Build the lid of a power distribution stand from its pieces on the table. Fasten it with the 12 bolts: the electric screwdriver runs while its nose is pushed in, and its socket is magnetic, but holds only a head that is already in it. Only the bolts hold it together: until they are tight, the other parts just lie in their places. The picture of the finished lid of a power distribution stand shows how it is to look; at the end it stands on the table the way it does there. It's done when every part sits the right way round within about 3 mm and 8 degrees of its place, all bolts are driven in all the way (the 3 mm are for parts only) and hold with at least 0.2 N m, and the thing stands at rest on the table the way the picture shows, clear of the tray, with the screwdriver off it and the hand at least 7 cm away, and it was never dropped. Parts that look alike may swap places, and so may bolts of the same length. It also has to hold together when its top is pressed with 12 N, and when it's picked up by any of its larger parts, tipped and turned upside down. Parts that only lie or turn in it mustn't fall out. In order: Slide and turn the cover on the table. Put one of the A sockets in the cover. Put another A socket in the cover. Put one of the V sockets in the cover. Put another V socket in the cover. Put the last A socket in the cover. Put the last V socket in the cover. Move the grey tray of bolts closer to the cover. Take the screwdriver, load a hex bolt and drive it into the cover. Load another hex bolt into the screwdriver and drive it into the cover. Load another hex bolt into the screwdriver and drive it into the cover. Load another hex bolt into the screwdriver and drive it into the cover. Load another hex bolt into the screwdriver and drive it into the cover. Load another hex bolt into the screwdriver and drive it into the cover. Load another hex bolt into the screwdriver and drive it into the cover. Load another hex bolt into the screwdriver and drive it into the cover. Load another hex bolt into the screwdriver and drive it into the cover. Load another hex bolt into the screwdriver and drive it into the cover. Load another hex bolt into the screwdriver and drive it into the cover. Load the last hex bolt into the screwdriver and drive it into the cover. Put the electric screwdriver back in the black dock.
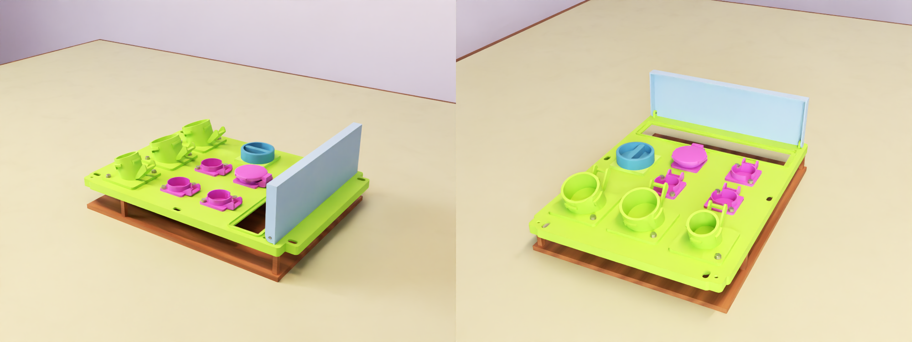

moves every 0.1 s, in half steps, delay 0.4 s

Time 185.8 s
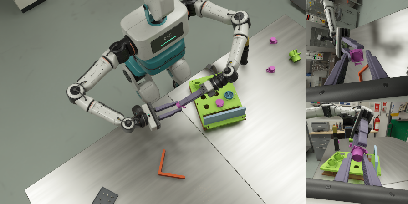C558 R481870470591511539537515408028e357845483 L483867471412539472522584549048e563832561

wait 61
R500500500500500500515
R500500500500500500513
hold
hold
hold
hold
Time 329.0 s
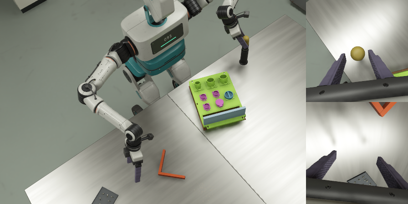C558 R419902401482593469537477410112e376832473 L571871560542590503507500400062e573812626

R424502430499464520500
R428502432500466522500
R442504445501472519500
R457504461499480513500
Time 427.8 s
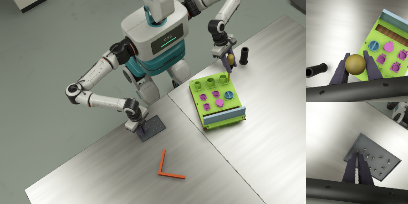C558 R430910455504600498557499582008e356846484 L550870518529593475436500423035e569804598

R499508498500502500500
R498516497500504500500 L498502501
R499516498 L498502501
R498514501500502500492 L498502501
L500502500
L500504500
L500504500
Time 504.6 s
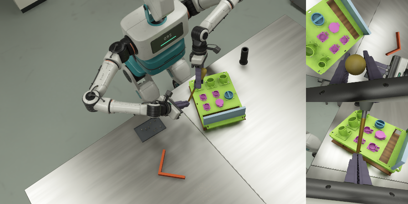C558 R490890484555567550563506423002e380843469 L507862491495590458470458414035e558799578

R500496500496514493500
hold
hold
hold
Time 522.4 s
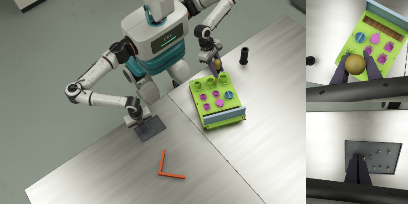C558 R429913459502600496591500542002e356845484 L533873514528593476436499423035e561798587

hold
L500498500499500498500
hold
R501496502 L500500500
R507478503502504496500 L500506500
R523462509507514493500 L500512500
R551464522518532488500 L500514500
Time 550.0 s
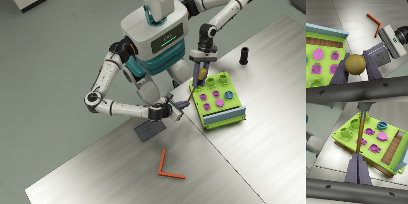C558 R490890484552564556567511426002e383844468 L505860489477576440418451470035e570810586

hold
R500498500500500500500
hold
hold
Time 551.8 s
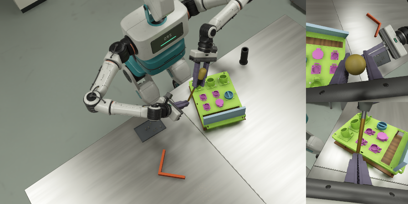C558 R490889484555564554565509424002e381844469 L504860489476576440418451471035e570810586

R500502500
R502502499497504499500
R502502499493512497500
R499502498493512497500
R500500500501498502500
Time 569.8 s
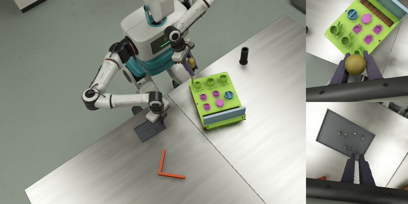C558 R453907465497600503565500576011e380839469 L502871519534592483454500411035e537787574

R497514499500500500489 L500504500
R500506500 L500504500
L500504500
hold
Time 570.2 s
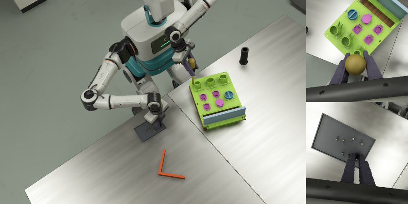C558 R451912467497600503567500574011e378841470 L503871519534592483454500411035e537787574

hold
hold
hold
hold
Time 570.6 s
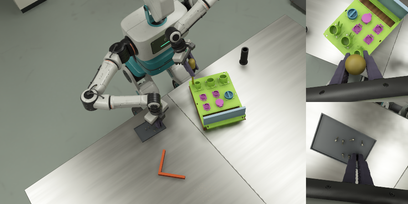C558 R451913467497600503567500574006e378842470 L503873519534592482454500411035e537787573

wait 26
R497500502 L500500500
R492494510500498500500 L497504499
R488490515500496500500 L497510499
R488498515500494500500 L497514499
R492508513500496500514 L500514500
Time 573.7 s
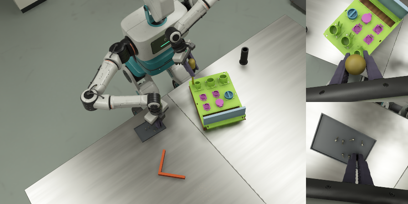C558 R451913467497600503567500574006e378842470 L503873519534592482454500411035e537787573

R496508508500498500508 L502512499
L502510499
hold
hold
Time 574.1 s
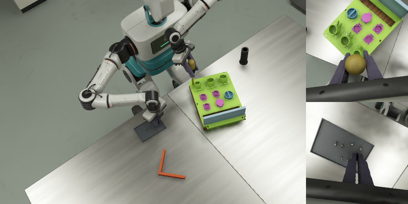C558 R448912470497600502564500576006e375842471 L502874519534592482454500411035e537787573

hold
hold
L501510502
L499510503
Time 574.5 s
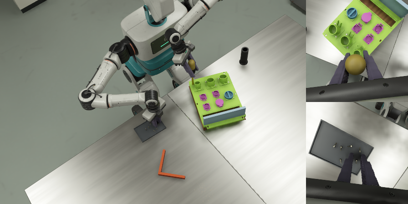C558 R448913470497600502564500577016e375842472 L503874519534592483454500411035e537788572

hold
L497510499
L497510499
R501496497 L496510498
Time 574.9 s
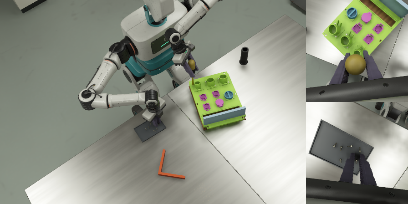C558 R448913470497600502564500577014e375842472 L503874519534592482454500411035e537788572

R502486496499500498500
R509478492498500497494 L499510496
R521484484494500492500 L501510497
R525492481491500489500 L503510498
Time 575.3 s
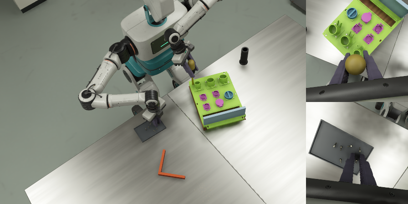C558 R448913470497600502564500577014e375842472 L502874519535592483454500411035e536788572

R516498487493500493500 L502510499e501494502
R507500496498500497500 L501510502
hold
hold
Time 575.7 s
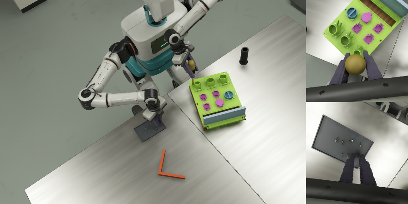C558 R451909468502600499564500577014e375841472 L502874519535592483454501411035e536788571

R500500500
hold
L500510500
hold
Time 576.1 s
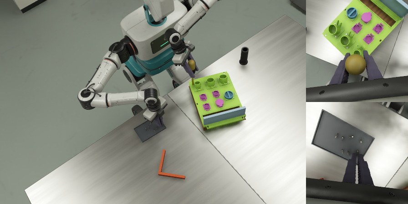C558 R452909467504600497564500577006e375841472 L502875519534592483454500411035e536787572

hold
hold
L500510500
hold
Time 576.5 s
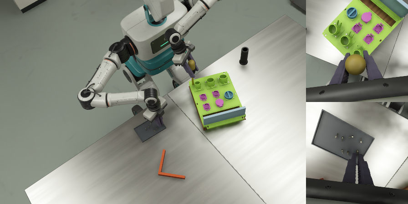C558 R452909467504600497564500577006e374841472 L502875519534592483454500411035e536787572

hold
L500510500
hold
hold
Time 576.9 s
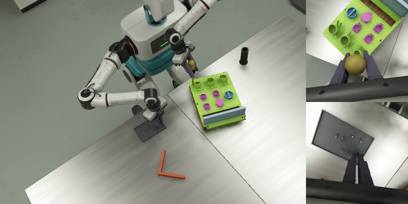C558 R452909467504600497564500577006e374841472 L502875519534592483454500411035e536787572

hold
L500510500
hold
hold
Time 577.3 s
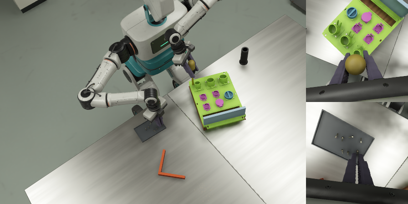C558 R452909467504600497564500577006e374841472 L502875519534592483454500411035e536787572

hold
hold
hold
hold
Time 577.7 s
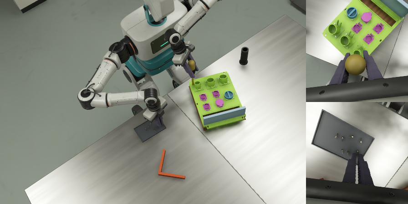C558 R452909467504600497564500577006e374841472 L502875519534592483455500411035e536787572

hold
hold
hold
hold
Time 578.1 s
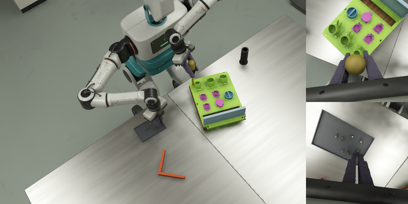C558 R452909467504600497564500577006e374841472 L502875519534592483454500411035e536787572

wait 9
R500508500 L500504500500496500500
R499518498 L501496502500492500500
R499520498 L500494500
R501516497500500500494 L500496500500496500500
R500510500 L500494500
L500490500
hold
L500494500
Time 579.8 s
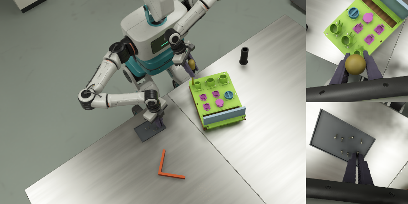C558 R452912467504600497564500577006e374842472 L503874519535592484458500409035e536787572

R500502500
hold
hold
hold
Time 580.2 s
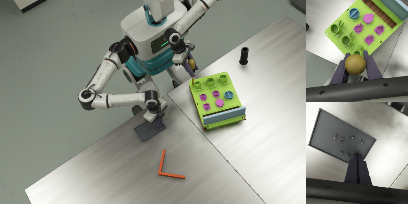C558 R452913467504600497564500577002e374842472 L503873519535592484459500409035e536786572

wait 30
R503490501502502499500 L498482501
R506472501503506498500 L496462501
R513464506507518493500 L499454491496506505500
R525470512515534490500 L503460476491514511500
R536476517523550487500 L507472452484526520500
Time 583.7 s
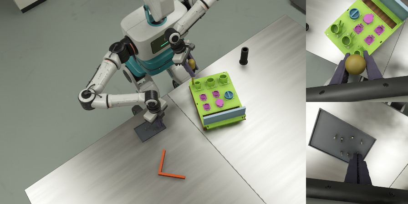C558 R452913467504600497564500577002e374842472 L503873519535592484459500409035e536786572

R543482522532562486500 L509480431477540527500e580538530
R549484523536566486500e502500499 L513482419471548529500
R551484522538568489500 L515480418465548526500
R551484522543568493500 L512482425462544523500
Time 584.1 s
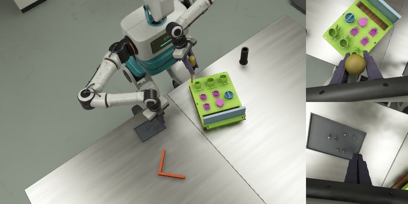C558 R457906468510599504577490562002e374841472 L503864515528593477452493413035e539786576

R549482523547564495500 L510484436466536518500
R548482521547562498500 L503496455476524511500
R549482523549562501500 L495510474487512506500
R547482524554558505500e509504496 L491512489
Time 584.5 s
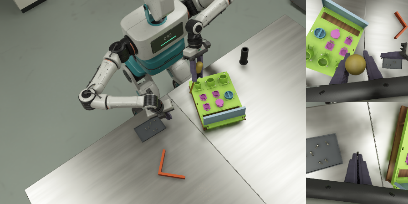C558 R467902473525594522595472511002e376841471 L505860498496588452430464439035e558796582

R544482523556556508500 L495504496
R542484520550548510500
R537486516542538508500 L501500502500500500500
R528482513529526504500
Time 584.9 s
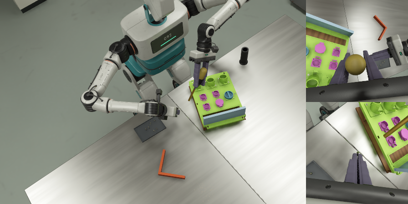C558 R477899477539584538589476462002e377844470 L506860489482579442425450456035e568807585

R518478509516514502500
R510484508 L498498501
hold
hold
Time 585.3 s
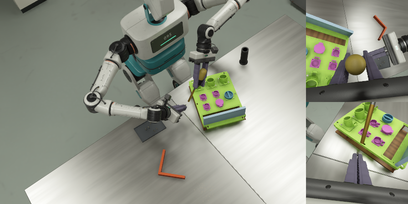C558 R487895482551569552568505427002e380845469 L505861489482579441425450457035e568807584

R500498500
hold
hold
hold
hold
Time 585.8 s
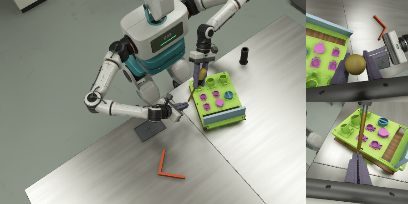C558 R489892483553567553565508425002e381845469 L505861489482579441425450457035e568807584

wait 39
R501496502502500499500
R503492505503500498500
R505490504
R505488504
R504490502
hold
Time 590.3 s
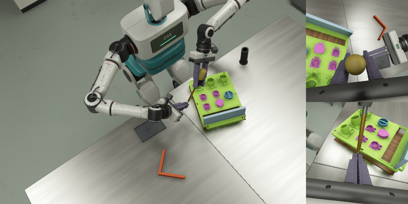C558 R489891483553566553565509425002e381845469 L505861489482579441425450457035e568807584

R503496501506490501500
R503496501511478505500
R504498499513472508500
R503496501513472508500
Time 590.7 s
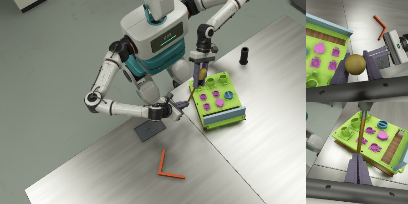C558 R490890484553566554565509425002e382845469 L505861489482579441425450457035e568807584

R503496501507490503500
R501498502498510497500
R498498501494514494500
R500496500
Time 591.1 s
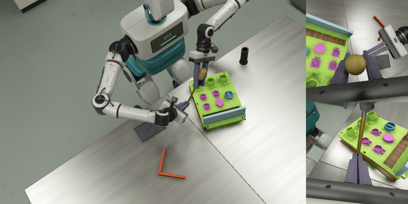C558 R490890484540564566576517437002e391846466 L505861489482579441425450456035e568806585

hold
R503498501502500499500
hold
hold
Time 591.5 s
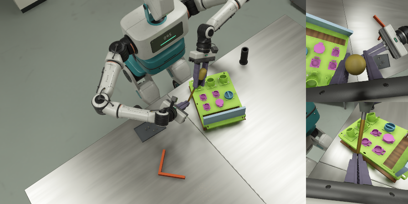C558 R490889484543564564574516435002e391846466 L505861489481579441425450457035e568807585

hold
hold
hold
hold
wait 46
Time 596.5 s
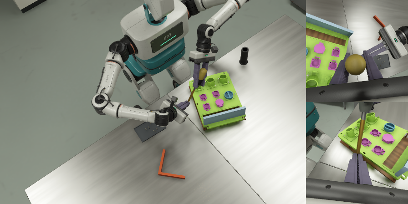C558 R490889484543564564574516435002e390846466 L505861489482579441425450456035e568807585

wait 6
R500500500500500500514
R500500500500500500512
hold
hold
hold
hold
R495496496 L504492502
R487488484501502502500 L509484511502498499500
R476490482499508510500 L514484522509494492500
R463502488497516524500 L518494534518488483500
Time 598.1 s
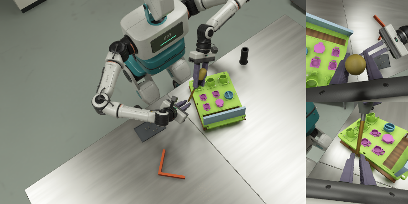C558 R490889484543564564574516435014e391846466 L505861489482579442425450456035e568807584

R451514492492528539500 L518504545524480479500
R438520491489542548500 L519510554527476475500
R428524490485550553500e455462518 L519514557529476471500
R423528489484554552500 L518516555528474469500e442454474
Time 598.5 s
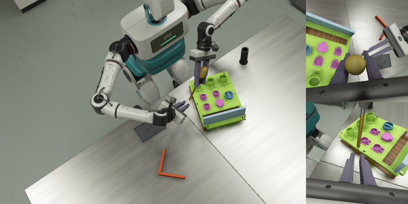C558 R488887482542565563572518433014e389845466 L507859491485581443425453454035e567805586

R423528489482558548500 L517520547523476473500
R424528491480560545500 L512526535517484479500
R427526491477562542500 L508532523511490488500
R427522488476562536500 L505534511
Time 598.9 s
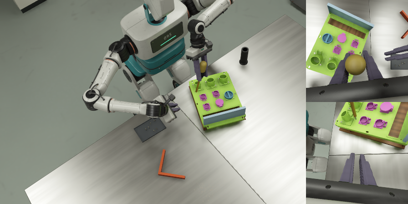C558 R474892480533582546540532414014e380838469 L511861502509591460427479435035e558796582

R432520488476558528500 L501526504
R443520490477550523500
R461522495484536516497
R479528497493518507500
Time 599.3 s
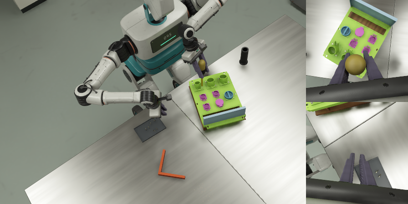C558 R458898477517596520488523403014e372834474 L514867510529592475435499424035e550791577

R492526498497506502500 L500498500
hold
R501502502
hold
